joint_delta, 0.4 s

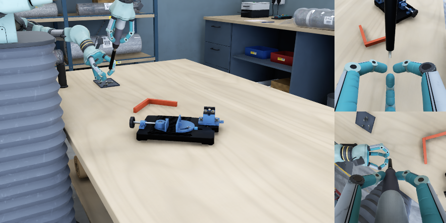R joints 98 16 -91 95 -94 82 -34, 457 71 273, -12 39 -91, -8 -92 -39, 21, tips 0 -19 145, 16 11 146, -15 8 146. L joints 33 59 -50 119 -110 56 -106, 432 152 109, 23 -73 -65, -72 -58 39, 15, tips 0 15 132, 14 -8 132, -13 -8 132. Torso joints 367. Base. Camera 49 -1140 438, 43 84 -34, 89 -46 -1

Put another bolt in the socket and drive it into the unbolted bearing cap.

R529551455455504558330485t501524486i470479476m530484479 L524550514498531558562485t500492496i489507493m511506493 B500500500
